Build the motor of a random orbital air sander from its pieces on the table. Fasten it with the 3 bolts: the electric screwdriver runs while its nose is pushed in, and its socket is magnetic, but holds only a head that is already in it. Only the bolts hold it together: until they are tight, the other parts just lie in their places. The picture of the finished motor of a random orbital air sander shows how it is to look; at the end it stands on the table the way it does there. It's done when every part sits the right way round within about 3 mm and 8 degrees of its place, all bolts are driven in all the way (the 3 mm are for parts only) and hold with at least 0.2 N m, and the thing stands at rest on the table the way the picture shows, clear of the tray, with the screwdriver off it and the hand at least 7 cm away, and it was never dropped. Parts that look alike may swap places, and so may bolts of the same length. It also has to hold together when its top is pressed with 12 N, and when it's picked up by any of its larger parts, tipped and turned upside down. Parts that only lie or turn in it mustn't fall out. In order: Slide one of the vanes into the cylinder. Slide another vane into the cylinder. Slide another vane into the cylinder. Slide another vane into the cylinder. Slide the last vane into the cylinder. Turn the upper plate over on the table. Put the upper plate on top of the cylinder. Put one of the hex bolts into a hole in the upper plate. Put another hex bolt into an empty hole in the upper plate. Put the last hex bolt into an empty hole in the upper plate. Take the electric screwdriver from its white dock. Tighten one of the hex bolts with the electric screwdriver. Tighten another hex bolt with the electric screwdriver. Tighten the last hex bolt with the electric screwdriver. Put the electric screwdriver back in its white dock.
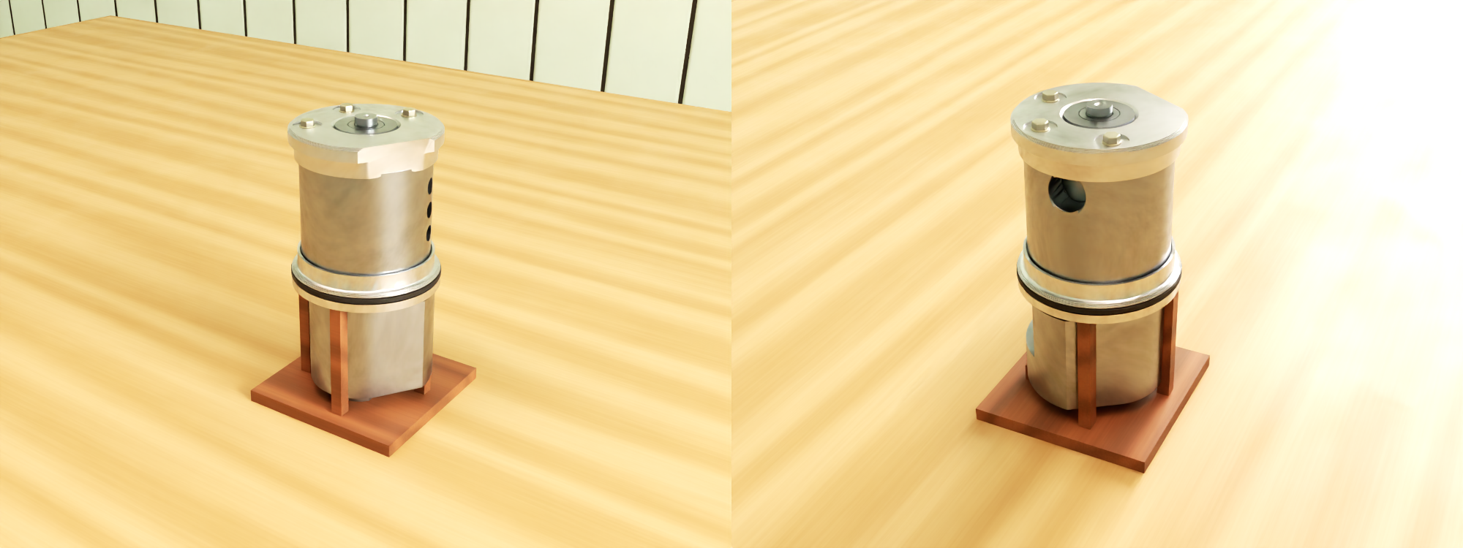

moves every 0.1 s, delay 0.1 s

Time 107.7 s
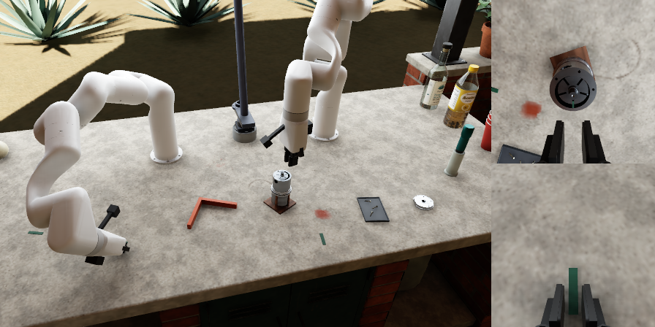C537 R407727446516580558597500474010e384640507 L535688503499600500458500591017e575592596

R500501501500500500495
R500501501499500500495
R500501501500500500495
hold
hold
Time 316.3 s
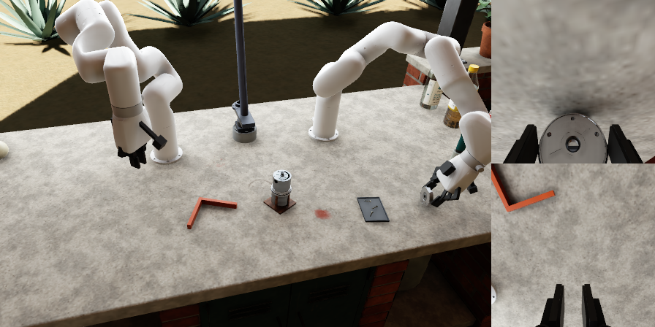C537 R424668472500600500452500412017e381602569 L655723502450586499503500400066e631619580

L506501500
L505501500
L505501500500500499500
L505501500500500497500
L505502500500500494500
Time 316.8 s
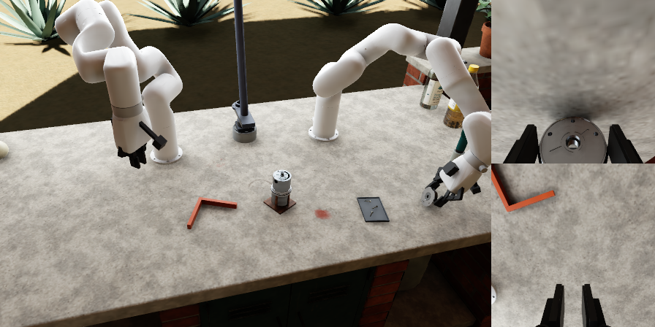C537 R424668472500600500452500412017e381602569 L658724502450587499503500400066e632621579

L504502500500500491500
L504502499500500489500
L504503499500500488500
L503503499500500488500
L502503499500500488500
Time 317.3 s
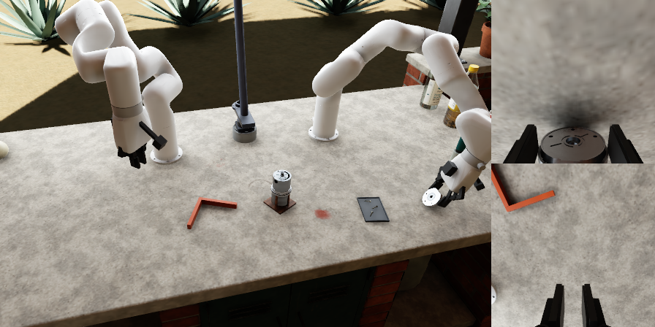C537 R424668472500600500452500412017e382602569 L661724502464593499503500400066e628616579

L501503499500500488500
L501504499500500488500
L501505500500500488500
L500505500501501488500
L500505500501501489500
